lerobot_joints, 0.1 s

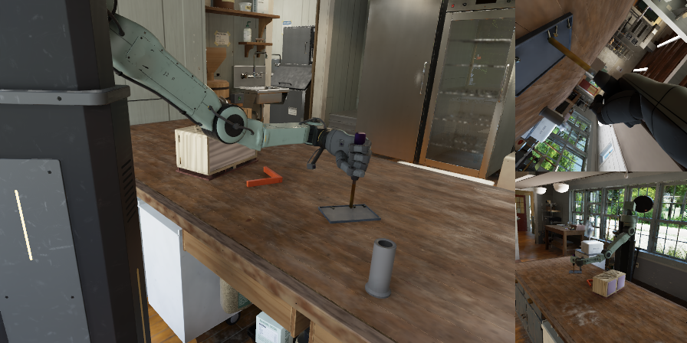R joints 54 45 41 -85 -101 4, 217 -596 157, -98 20 -4, -20 -98 -5, 0, tips 44 76 123, 27 50 77, 7 48 77, -14 45 71. Torso joints 560. Base. Camera -622 -312 425, 95 -3 -32, -3 -100 2
{"j1.pos": 53.8, "j2.pos": 44.9, "j3.pos": 41.0, "j4.pos": -85.3, "j5.pos": -100.8, "j6.pos": 4.0, "grip.pos": 0, "thumb_x.pos": 44.2, "thumb_y.pos": 76.2, "thumb_z.pos": 123.4, "index_x.pos": 27.0, "index_y.pos": 49.8, "index_z.pos": 77.2, "middle_x.pos": 7.0, "middle_y.pos": 48.4, "middle_z.pos": 77.3, "ring_x.pos": -13.5, "ring_y.pos": 45.2, "ring_z.pos": 71.0, "t1.pos": 559.8, "forward.pos": 0.0, "left.pos": 0.0, "turn_left.pos": 0.0}

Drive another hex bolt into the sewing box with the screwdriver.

{"j1.pos": 53.9, "j2.pos": 47.2, "j3.pos": 36.8, "j4.pos": -84.6, "j5.pos": -103.0, "j6.pos": 6.1, "grip.pos": 0, "thumb_x.pos": 43.1, "thumb_y.pos": 78.2, "thumb_z.pos": 122.0, "index_x.pos": 27.2, "index_y.pos": 56.8, "index_z.pos": 70.2, "middle_x.pos": 6.9, "middle_y.pos": 52.3, "middle_z.pos": 75.1, "ring_x.pos": -13.8, "ring_y.pos": 46.3, "ring_z.pos": 69.9, "t1.pos": 559.6, "forward.pos": 0.0, "left.pos": 0.0, "turn_left.pos": 0.0}
